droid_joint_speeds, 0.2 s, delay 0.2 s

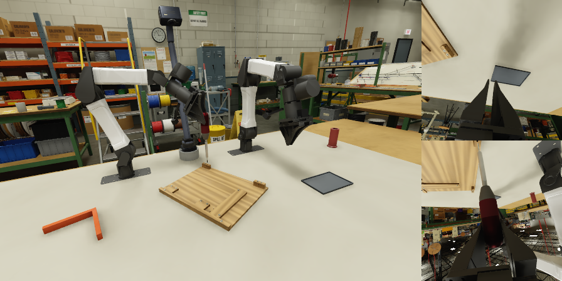R joints 80 -19 113 33 114 17, 173 32 981, 52 65 -55, -78 62 1, 35. L joints 0 0 100 63 90 0, 363 298 901, 31 0 -95, 0 100 0, 11. Camera 891 -222 1161, -88 34 -33, 38 93 -5

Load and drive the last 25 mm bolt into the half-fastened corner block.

[0.00, 0.00, 0.00, 0.00, 0.00, 0.00, 0.67, 0.00, 0.00, 0.00, 0.00, 0.00, 0.00, 0.85]
